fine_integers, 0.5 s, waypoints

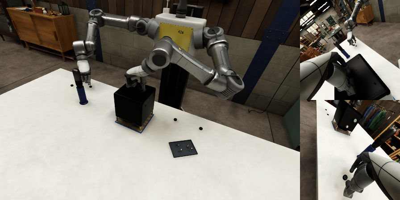R 487 -432 31, 0 0 -100, 71 71 0, 15, tips 16 29 122, 18 73 124, 7 47 80, -11 44 72. L 597 -12 190, -1 -1 -100, 0 100 -1, 8, tips 17 -34 122, 18 -68 123, 7 -48 72, -11 -45 64. Base. Camera 1117 276 599, -73 -30 -62, -43 90 7
48735,-43230,3070,11989,29035,-14,1462,1613,2911,12244,1758,7301,12361,685,4684,8040,-1050,4377,7167,59703,-1230,19013,56,-31270,225,756,1701,-3422,12185,1815,-6841,12283,688,-4754,7210,-1091,-4493,6407,0,0,0

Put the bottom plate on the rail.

48747,-43241,3054,11991,29030,-44,1465,1604,2902,12247,1757,7289,12355,682,4686,8052,-1049,4376,7176,59728,-1241,19006,56,-31277,217,1960,1553,-2696,12263,1672,-7798,12378,688,-4671,8026,-1089,-4365,7119,0,1,-2
